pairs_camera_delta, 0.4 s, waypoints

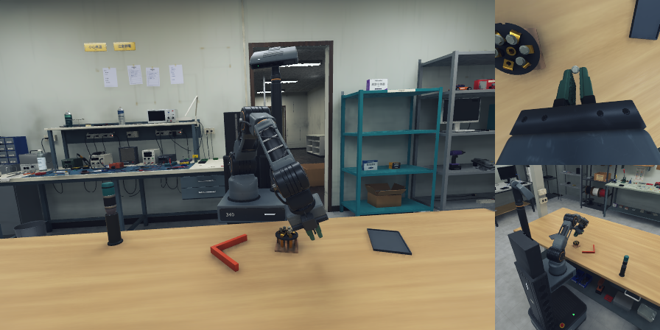R 185 183 665, 43 78 45, 90 -38 -19, 11. Base. Camera 369, -4 -99 -15

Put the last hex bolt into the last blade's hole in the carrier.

position x=-59 y=-3 z=+12 rotation rx=+14.0 ry=+16.8 rz=+11.2 grip=-3 | base forward=+0 left=+0 turn_left=+0.0
